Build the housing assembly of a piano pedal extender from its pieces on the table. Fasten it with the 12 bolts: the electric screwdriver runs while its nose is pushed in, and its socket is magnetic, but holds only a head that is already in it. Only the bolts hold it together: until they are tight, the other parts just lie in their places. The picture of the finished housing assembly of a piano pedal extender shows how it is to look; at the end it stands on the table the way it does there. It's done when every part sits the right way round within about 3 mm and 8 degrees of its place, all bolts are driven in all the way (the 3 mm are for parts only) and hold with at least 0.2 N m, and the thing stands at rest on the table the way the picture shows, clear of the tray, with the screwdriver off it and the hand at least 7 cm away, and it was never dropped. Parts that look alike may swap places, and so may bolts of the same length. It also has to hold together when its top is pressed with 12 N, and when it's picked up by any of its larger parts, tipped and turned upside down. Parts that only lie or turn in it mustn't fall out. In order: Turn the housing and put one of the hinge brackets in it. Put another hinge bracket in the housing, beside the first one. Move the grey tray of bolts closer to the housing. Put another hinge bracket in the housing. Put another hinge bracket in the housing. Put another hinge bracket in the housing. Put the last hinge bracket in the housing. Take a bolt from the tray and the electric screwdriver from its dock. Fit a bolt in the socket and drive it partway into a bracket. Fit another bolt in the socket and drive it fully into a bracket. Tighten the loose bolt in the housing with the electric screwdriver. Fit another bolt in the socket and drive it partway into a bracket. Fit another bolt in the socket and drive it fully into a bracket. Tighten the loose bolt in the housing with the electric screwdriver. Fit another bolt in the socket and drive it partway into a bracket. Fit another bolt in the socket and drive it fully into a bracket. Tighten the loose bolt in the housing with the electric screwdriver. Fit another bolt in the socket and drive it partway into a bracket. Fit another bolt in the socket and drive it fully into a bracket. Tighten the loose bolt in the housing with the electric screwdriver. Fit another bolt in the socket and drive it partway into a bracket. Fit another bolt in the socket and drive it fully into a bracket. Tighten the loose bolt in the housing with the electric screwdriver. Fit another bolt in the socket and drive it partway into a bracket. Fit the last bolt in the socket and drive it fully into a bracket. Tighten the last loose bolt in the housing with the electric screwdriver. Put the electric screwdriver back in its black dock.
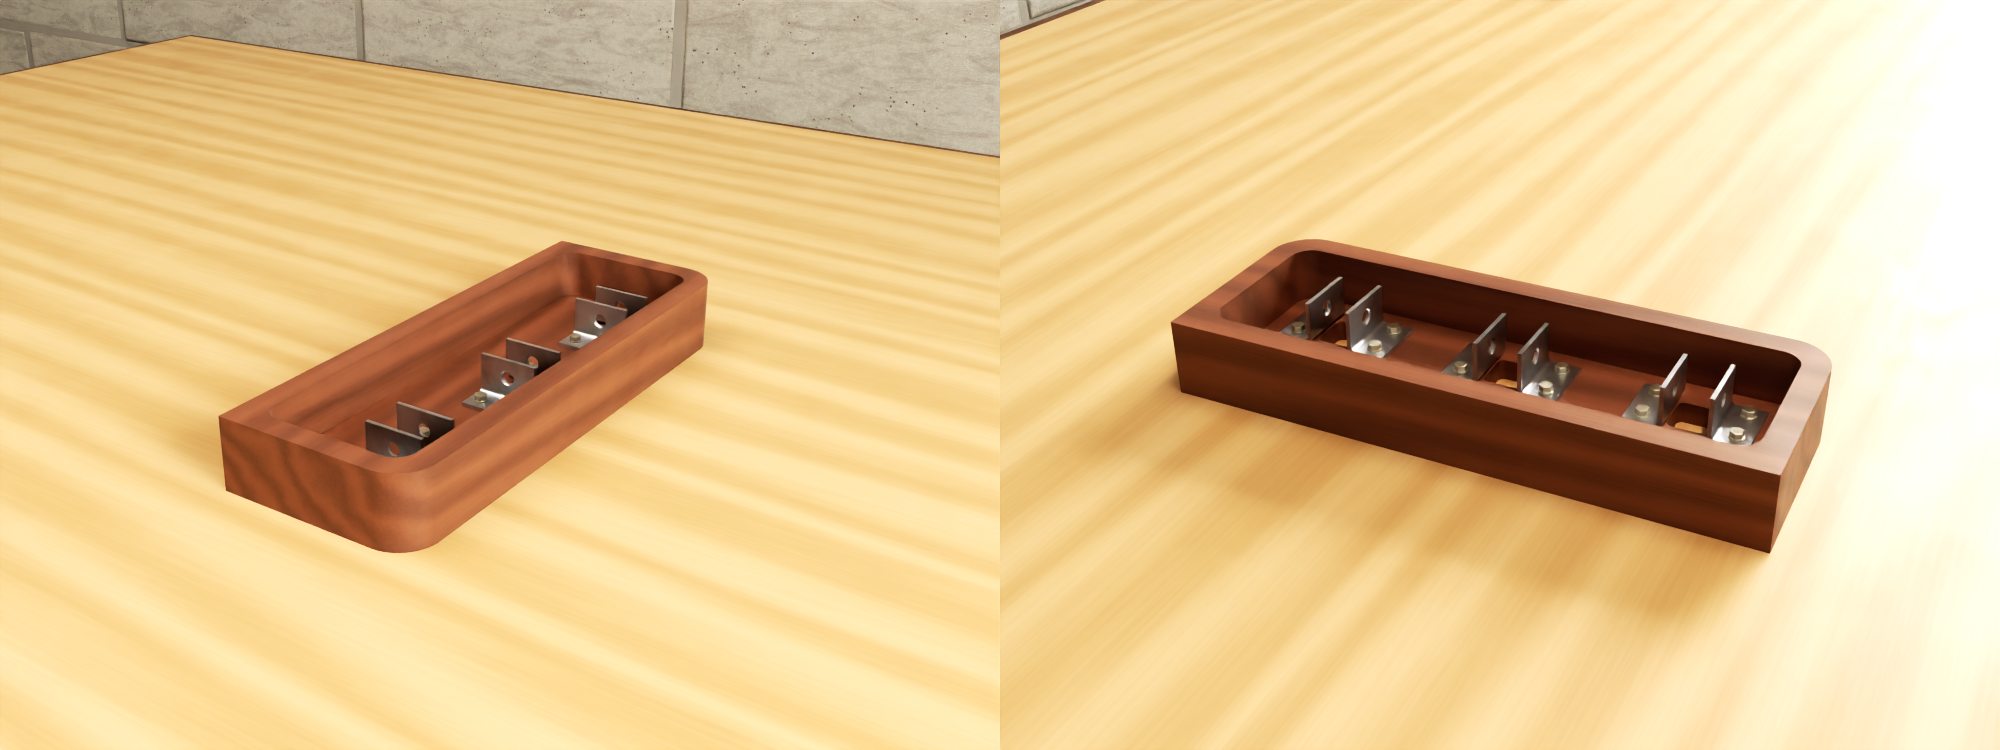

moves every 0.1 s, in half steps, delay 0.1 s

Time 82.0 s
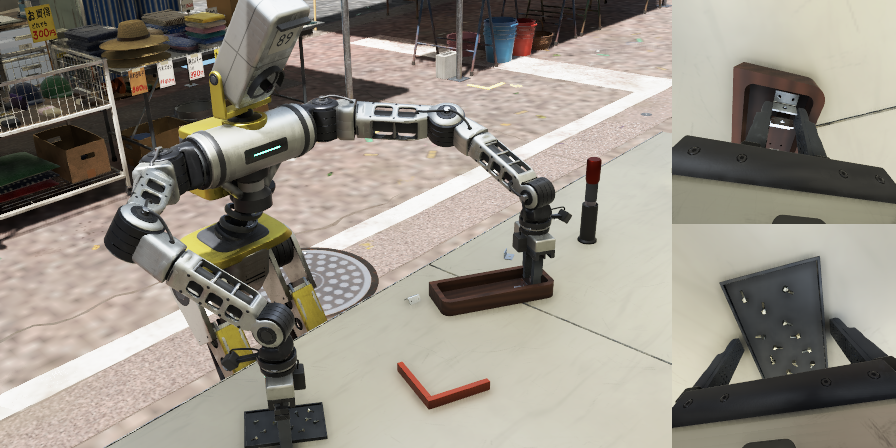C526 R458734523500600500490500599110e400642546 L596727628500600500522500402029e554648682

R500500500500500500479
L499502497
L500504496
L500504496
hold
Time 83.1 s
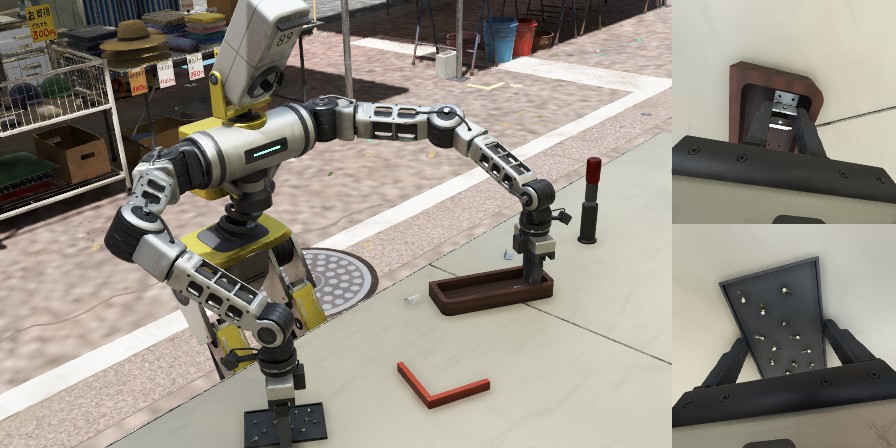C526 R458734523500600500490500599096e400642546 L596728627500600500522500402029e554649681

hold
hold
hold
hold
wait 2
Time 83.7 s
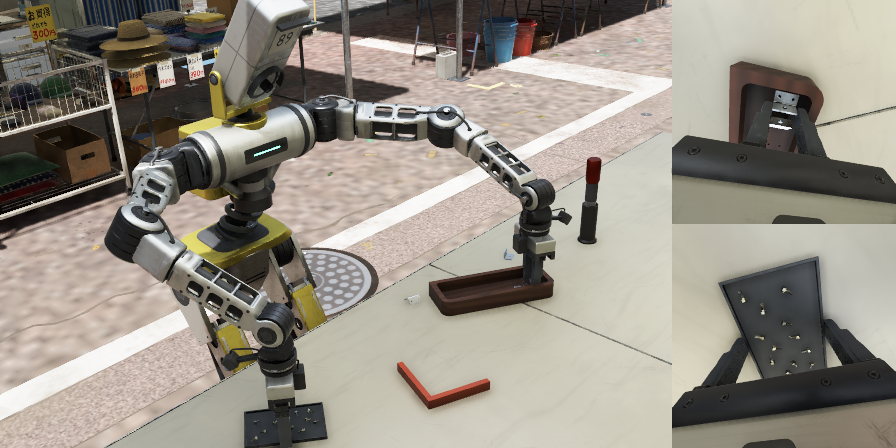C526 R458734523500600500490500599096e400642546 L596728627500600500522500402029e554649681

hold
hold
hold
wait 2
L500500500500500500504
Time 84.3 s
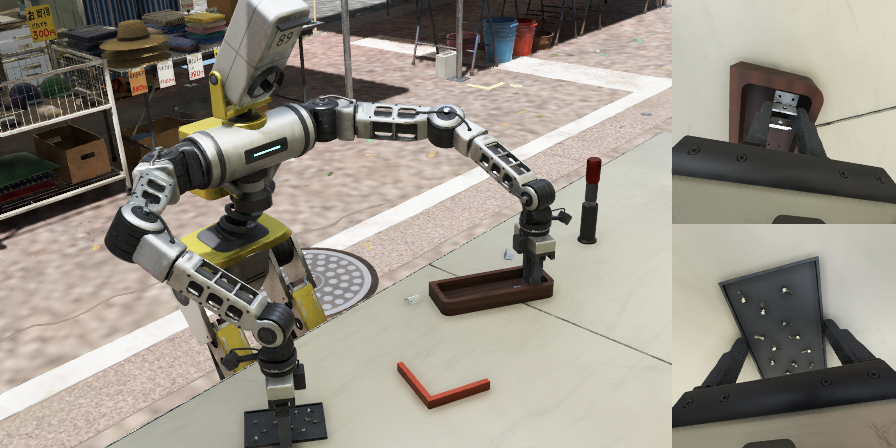C526 R458734523500600500490500599096e400642546 L596728627500600500522500402029e554649681

R501496498
R500488500
R500478500
R502468501
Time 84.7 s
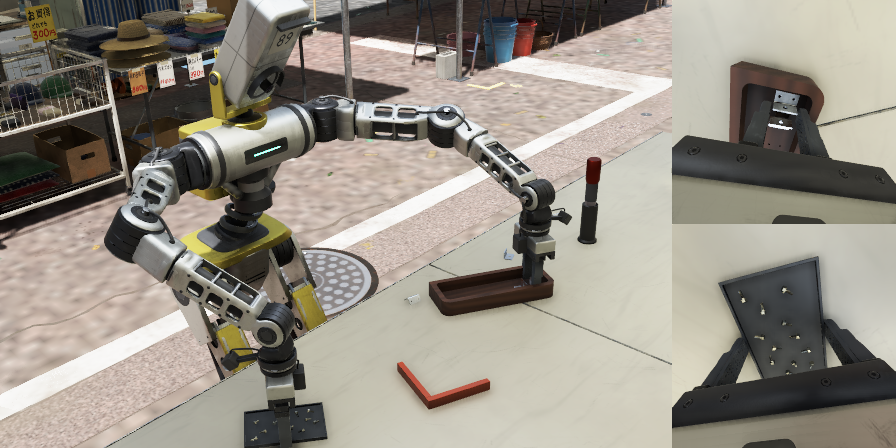C526 R458733523499600500490500599096e400642546 L596728627500600500522500402033e554649681

R504454502
R504452502500498500500
R503458504500492500500 L500498500
R502466505500484500500 L500494500
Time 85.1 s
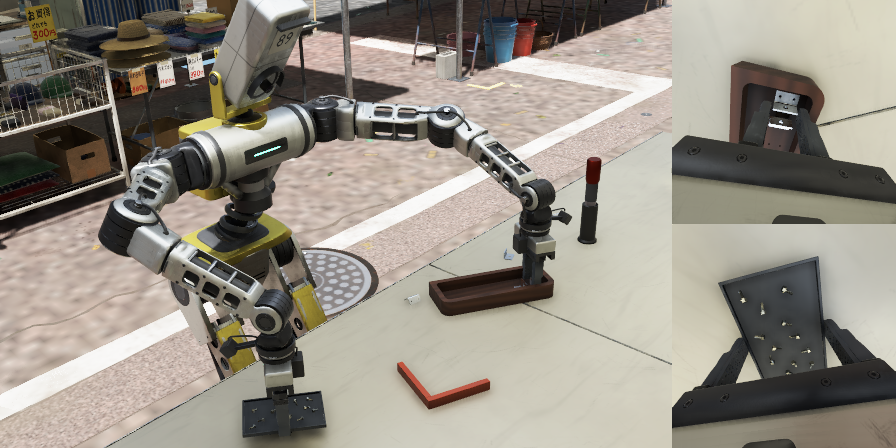C526 R458726523500600500489500599096e398639546 L596728627500600500522500402033e554649681

R504472509498476499500 L500486500
R506480514500468500500 L497476501
R510488516500462500500 L495464502
R511490517500458500500 L487458502500504500500
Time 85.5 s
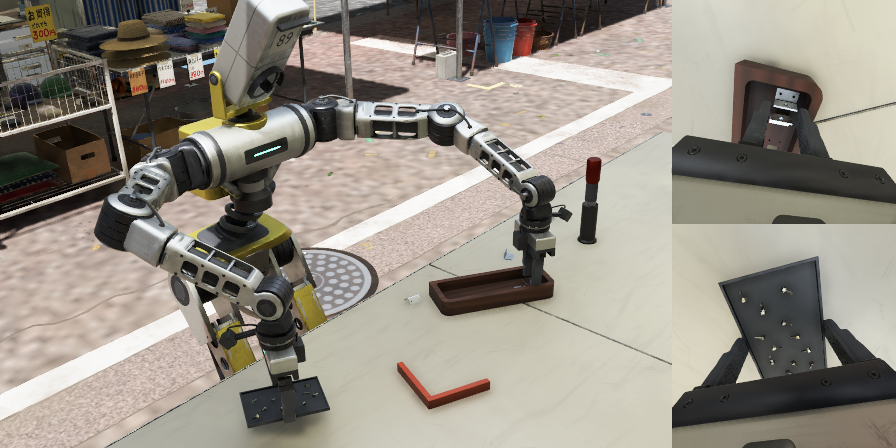C526 R459721525499600500468500595096e397637546 L595724627500600500522500402033e555646683

R510490519500454500500 L472456506500514500500
R510490519500454500500 L451458511500524500500
R509490518500456500500 L430466513500532500500
R507490517500456500500 L415476516500540500500
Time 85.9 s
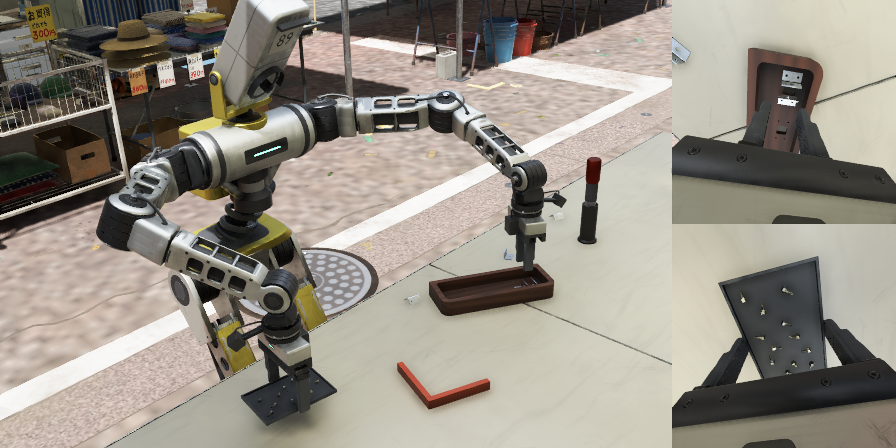C526 R461720529499600500441500581096e397637546 L589715628500600500512500401033e555641689

R509492518500456500500e504494500 L406484520499544502500
R509492521501456498500 L400490522499546502500
R510492519501456498500 L398496521502546501500
R509492518500456500500 L402502519502544501500
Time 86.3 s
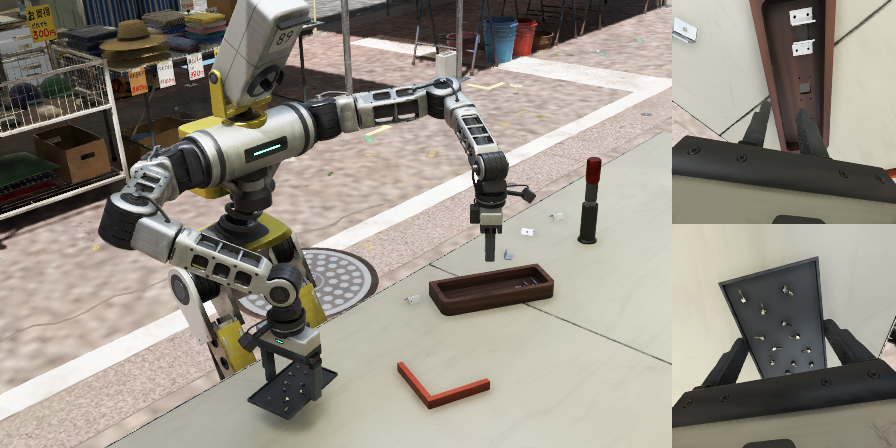C526 R463720533500600500417500556096e398636546 L569711632501600499479499402033e555637701

R510490519500454500500 L413504515501540503500
R510490519500454500500 L430506513499532502500
R510492516498456499500 L452506509500522500500
R511492517498456499500e511494501 L472504506502512501500
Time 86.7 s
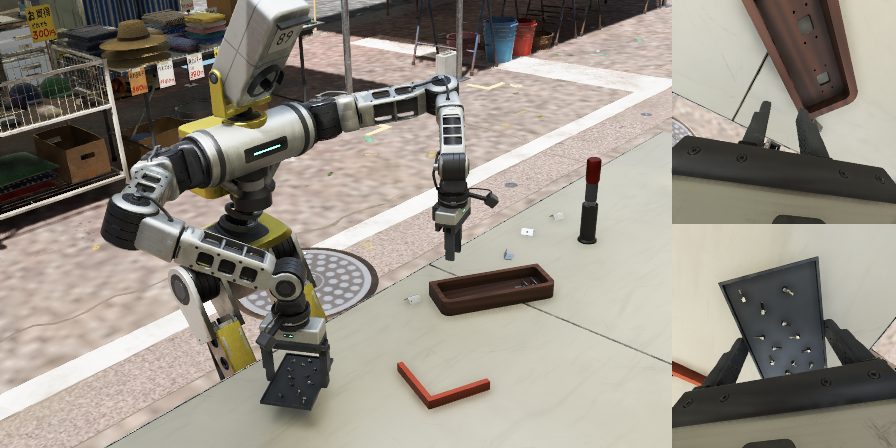C526 R465719537500600500403500523096e399636546 L550712636500600499451500413033e555637705

R511492517500456500500 L487502502501506503500
R510490519500456500500 L497500501
R508492520500456500500
R510492519500456500500
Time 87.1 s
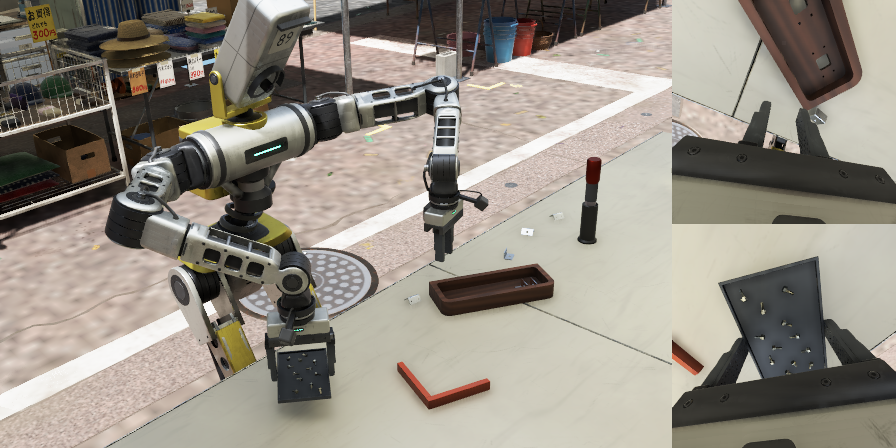C526 R468719541500600500401500489096e401636547 L547712636500600500446500416033e555638705

R511492517500456500500
R509492518500454500500
R507494517500454500500e511496501
R509494518500456500500 Le499492497
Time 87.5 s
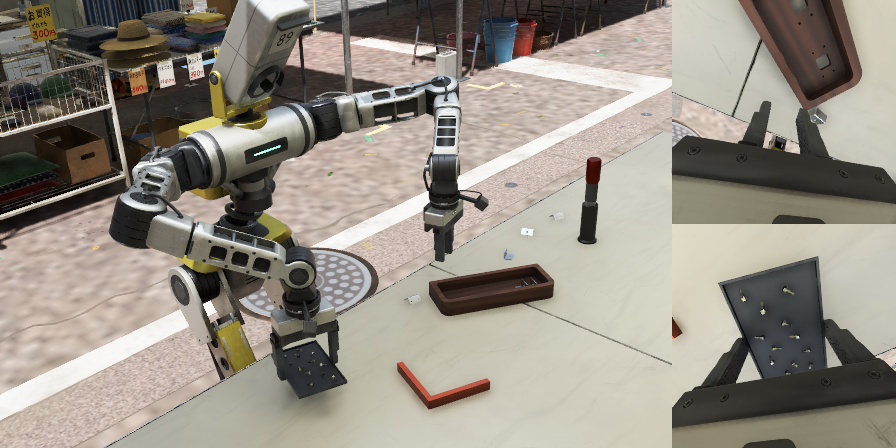C526 R470718545500600500413500451096e403636547 L547712636500600500446500416033e555638705

R510494519500456500500
R510494519500456500500
R510494519500456500500
R510494519500456500500
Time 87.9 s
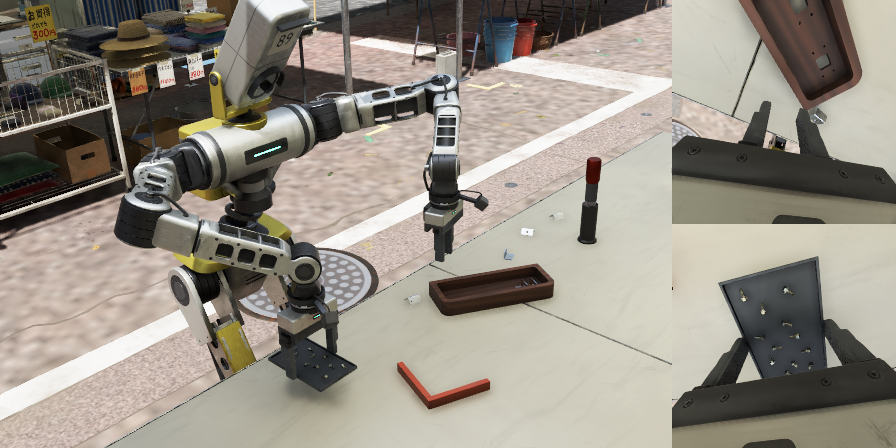C526 R472718548500600500431500427096e405636547 L547712636500600500446500416033e555637705

R508494520500454500500e511494501
R508494520500454500500
R508494520500456500500
R509496518500456500500
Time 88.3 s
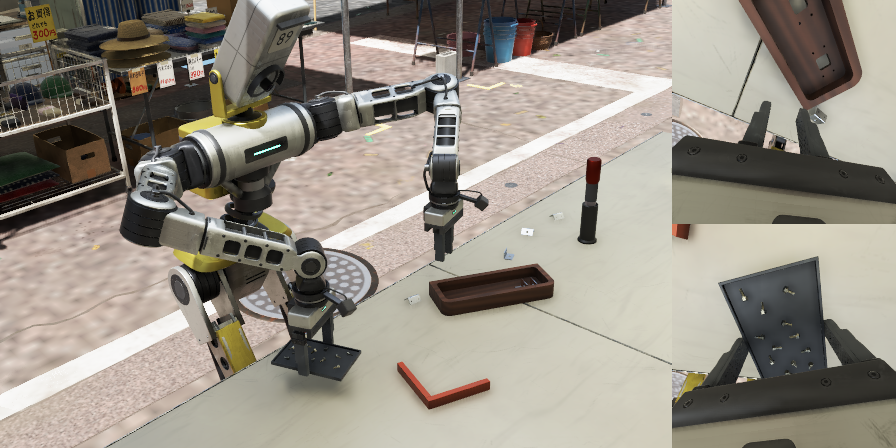C526 R474718553500600500461499408096e407636547 L547712636500600500446500416033e555636705

R509494518500456500500
R509494518500456500500
R510494519501456498500
R510496519501454498500
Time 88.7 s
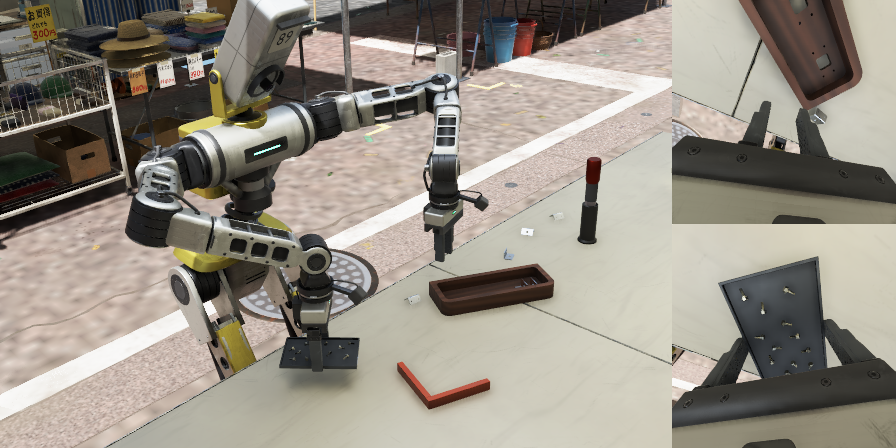C526 R476718557500600500494499400096e410637547 L547712636500600500446500416033e555636705

R511496517500454500500
R510496516500456500500e518496505
R510496516500456500500
R509496518500456500500
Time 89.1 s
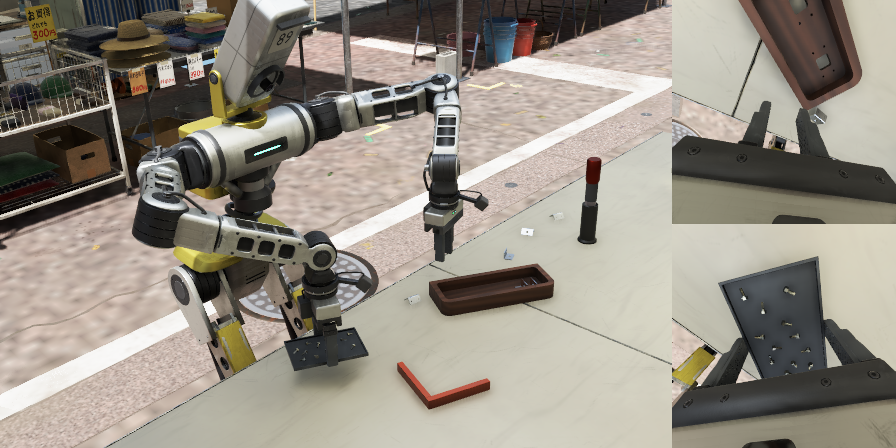C526 R478719561500600500533500406096e413637548 L547713636500600500446500416033e554637705

R510496519500456500500
R508498520500456500500
R509496518500456500500
R509496518500454500500
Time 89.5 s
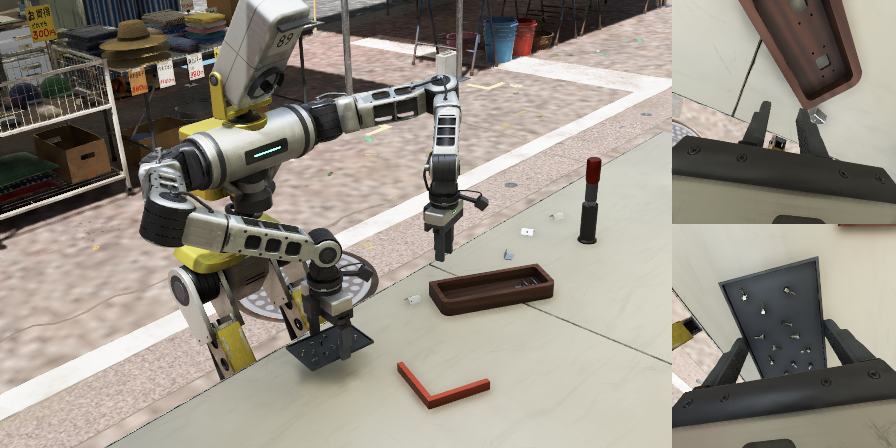C526 R480719564500600500560500420096e415638548 L547712636500600500446500416033e554637705

R509498518500454500500
R509500518500456500500e516498504
R509500518500456500500
R509498518500456500500
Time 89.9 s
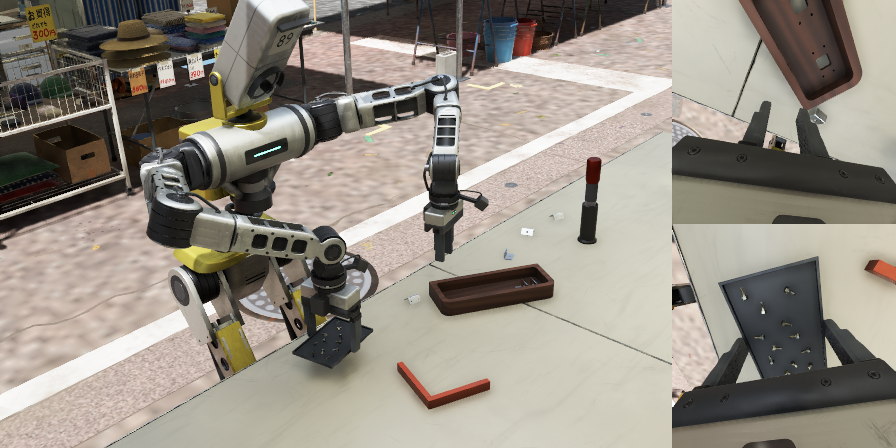C526 R482720568500600500584500446096e418638549 L547712636500600500446500416033e555636705

R509498518500456500500
R511498517500454500500
R510498519500454500500
R509498518500456500500
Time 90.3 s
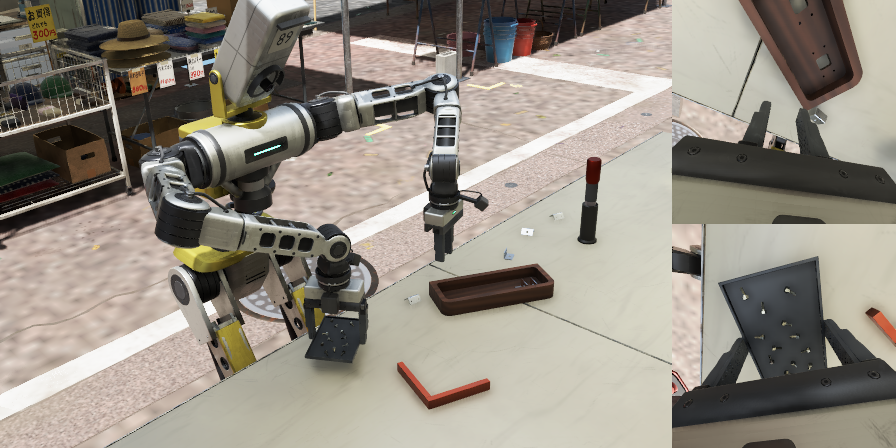C526 R485721573499600500599501483096e422639550 L547712636500600500446500416033e555636705

R509500518500456500500
R510500519500456500500e517498507
R510498519501456498500
R509496518500456500500
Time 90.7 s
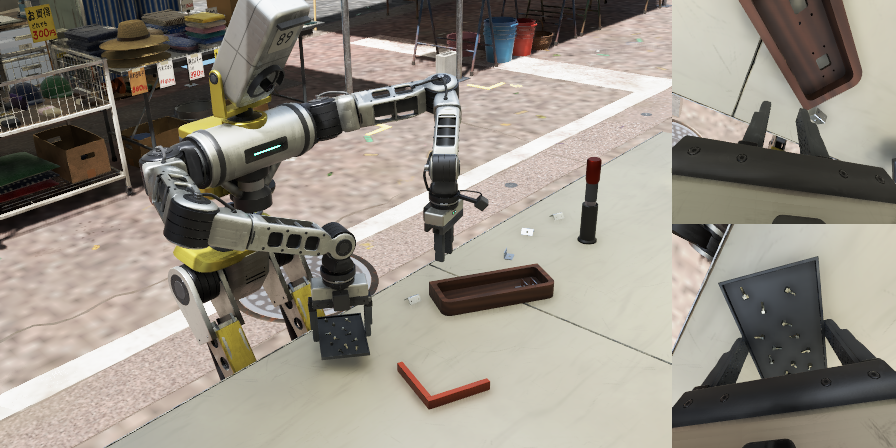C526 R487723577500600500599500517096e426640551 L547712636500600500446500416033e555636705

R508498520500456500500
R510500519500454500500
R509500518500454500500
R510498516500456500500
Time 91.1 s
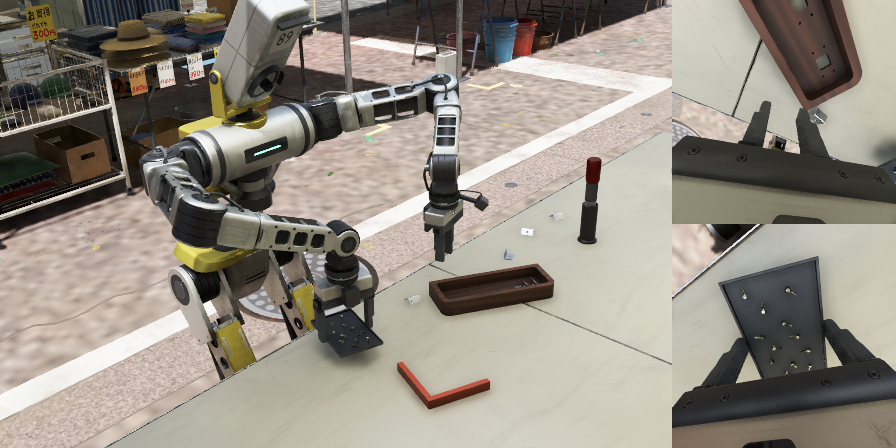C526 R489723580500600500589500547096e428641552 L547712636500600500446500416033e555636705

R509498518500456500500
R509500518500456500500e516498508
R507502517500460500500
R506504514500466500500
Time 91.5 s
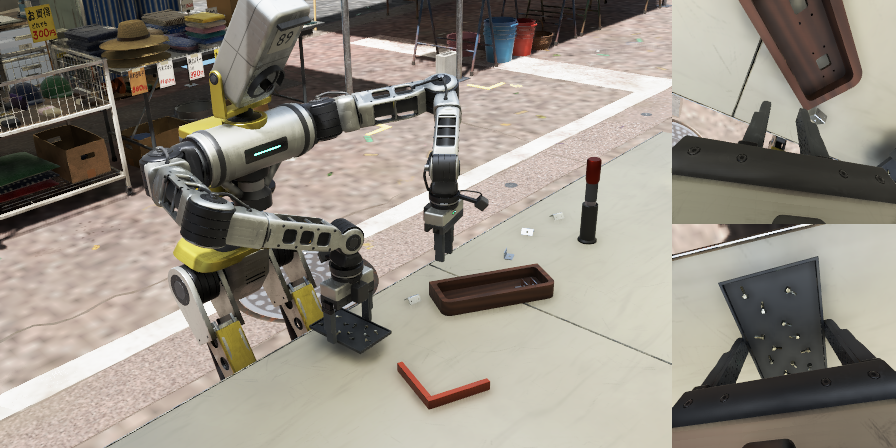C526 R491725584499600500567500574096e432642554 L547713636500600500446500416033e555637705

R504508509500474500500
R503514506500482500500
R503518506500490500500
R503518504500496500500
